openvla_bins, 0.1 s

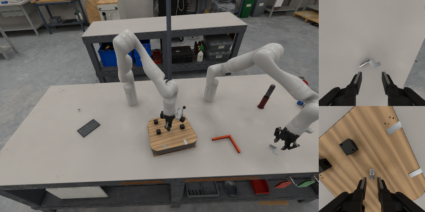R 66 134 1007, 5 71 71, -32 68 -66, 25. L 723 225 918, 5 71 71, 27 67 -69, 46. Camera 929, -5 -71 -71

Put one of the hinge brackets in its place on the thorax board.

128 128 128 128 128 128 75 128 128 128 128 128 128 136
